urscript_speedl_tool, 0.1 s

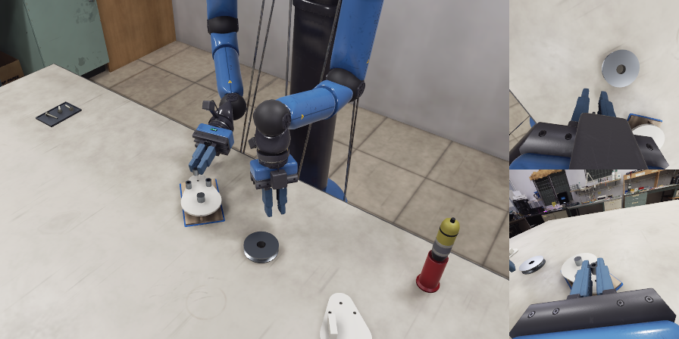R -141 749 897, -37 22 -90, -92 0 38, 14. L 49 756 757, 5 98 -19, -96 0 -27, 21. Base. Camera 818, 0 65 76, 100 0 0

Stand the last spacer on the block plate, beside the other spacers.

speedl(in_tool([-0.022, -0.004, 0.003, -0.01, 0.06, -0.02]), a=5) # right
rq_move(254) # right
speedl(in_tool([0.000, 0.000, 0.000, 0.00, 0.00, 0.00]), a=5) # left
rq_move(199) # left
set_base([0.000, 0.000, 0.00])
